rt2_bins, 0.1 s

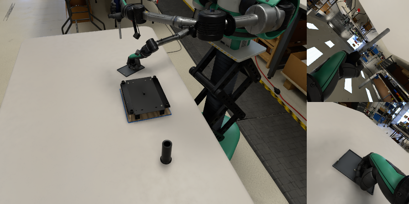R 412 -332 -1, 20 6 -98, 40 -92 3, 0, tips 18 40 106, 19 53 109, 6 44 74, -10 40 66, -21 39 59. L 538 -321 389, 78 -62 -7, 62 77 13, 0, tips 35 -64 102, 20 -38 67, 5 -37 67, -10 -33 62, -22 -32 60. Base. Camera 865 750 819, -36 -64 -68, -88 48 1

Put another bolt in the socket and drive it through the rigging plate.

0 128 128 128 128 128 128 254 128 130 127 128 126 126 128 128 127 128 128 126 128 128 126 128 128 128 128 128 128 255 128 128 128 128 128 128 128 128 128 128 128 128 128 128 128 128 128 128
